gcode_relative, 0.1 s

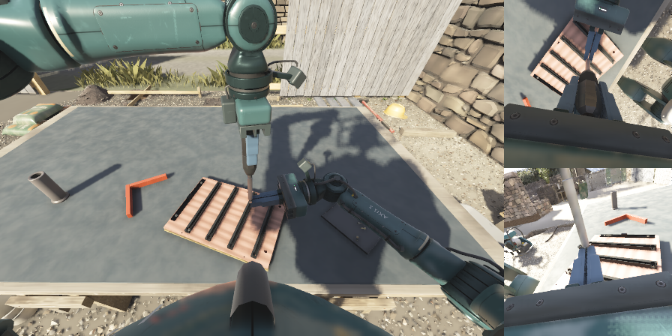R 411 -6 111, -14 98 -11, 99 14 0, 2. L 410 4 271, 0 -1 -100, -98 -18 0, 30. Base. Head 0 43. Camera 113 0 506, 73 0 -68, 0 -100 0

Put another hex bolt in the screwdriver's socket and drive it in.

T1 G91 G1 X0.0 Y0.0 Z0.0 A0.0 B0.0 C0.0 S0.0
T2 G91 G1 X0.0 Y0.0 Z0.0 A0.0 B0.0 C-3.5 S0.0
